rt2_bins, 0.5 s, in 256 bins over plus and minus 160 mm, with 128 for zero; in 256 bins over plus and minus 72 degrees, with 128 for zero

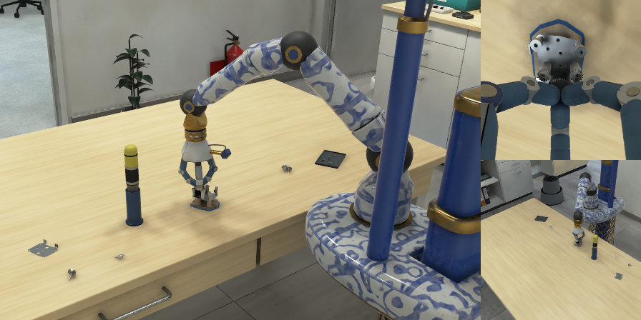R 493 272 57, -5 -4 -100, 1 100 -4, 3, tips 0 -10 133, 8 5 133, -8 4 133. Base. Camera -785 1140 884, 71 -56 -43, -61 -79 3

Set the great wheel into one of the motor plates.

0 128 128 126 128 128 128 255 128 128 128 128 128 128 128 128 128 128 128 128
